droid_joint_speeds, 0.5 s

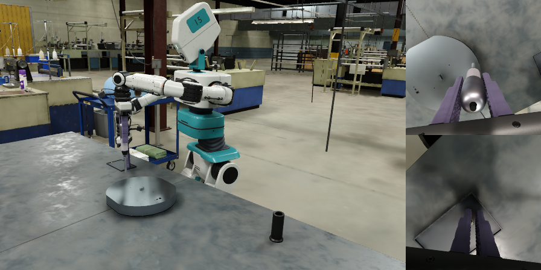R joints 60 25 -76 92 -112 91 95, 434 -80 776, -7 4 -100, 52 85 0, 9. L joints 100 34 -90 82 -82 97 43, 527 189 1005, 0 0 -100, -9 -100 0, 36. Torso joints 355. Base. Camera 921 1537 1409, -49 -83 -27, -87 50 3

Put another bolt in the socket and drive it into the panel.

[0.00, 0.00, 0.00, 0.01, -0.01, -0.01, 0.00, 1.00, 0.00, 0.00, 0.00, 0.00, 0.00, 0.00, 0.00, 1.00, 0.000, 0.000, 0.000, 0.000]
